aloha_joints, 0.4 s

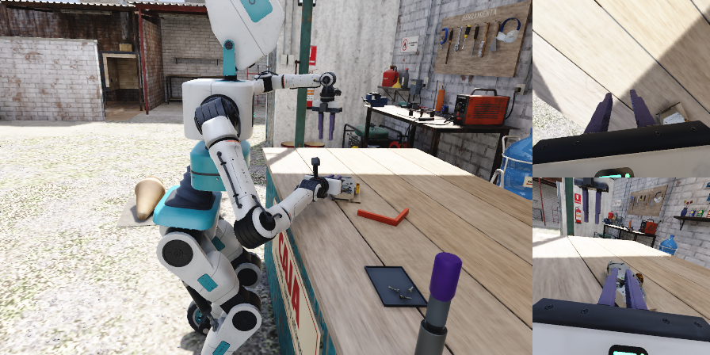R joints 24 37 -57 114 -139 11 -4, 457 59 80, 50 86 -12, 86 -50 3, 16. L joints 115 65 -108 90 -82 93 78, 478 417 166, 5 2 -100, 81 -59 3, 39. Torso joints 272. Base. Camera 166 -1172 479, 2 95 -31, 100 -2 3
[2.013, 1.139, -1.886, 1.577, -1.425, 1.624, 1.359, 0.30, 0.412, 0.645, -0.998, 1.988, -2.424, 0.191, -0.061, 0.13, 0.272, 0.000, 0.000, 0.000]

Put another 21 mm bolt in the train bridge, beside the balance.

[2.015, 1.138, -1.885, 1.575, -1.424, 1.626, 1.358, 0.30, 0.280, 0.855, -0.762, 2.191, -2.364, 0.343, 0.193, 0.13, 0.271, 0.000, 0.000, 0.000]
